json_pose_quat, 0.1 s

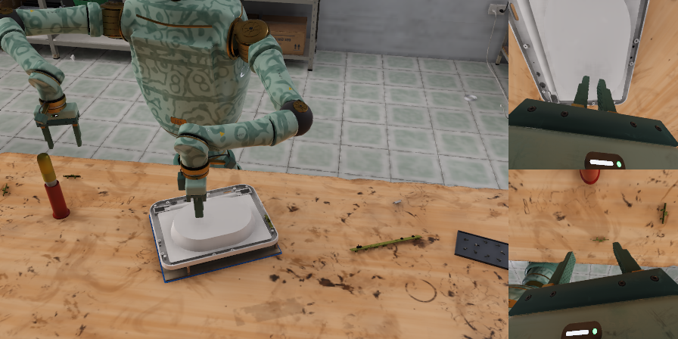R 447 -215 154, 1 0 -100, 51 -86 0, 70. L 533 270 123, 0 0 -100, 90 43 0, 16. Base. Camera 1327 737 937, -74 -30 -60, -37 93 0
{"right": {"position": [0.447, -0.215, 0.154], "rotation": [0.001, 0.964, 0.267, 0.003], "gripper": 0.070}, "left": {"position": [0.533, 0.270, 0.123], "rotation": [0.001, 0.533, 0.846, -0.001], "gripper": 0.016}, "base": [0.000, 0.000, 0.000]}

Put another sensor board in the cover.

{"right": {"position": [0.437, -0.232, 0.109], "rotation": [0.001, 0.976, 0.216, 0.003]}}
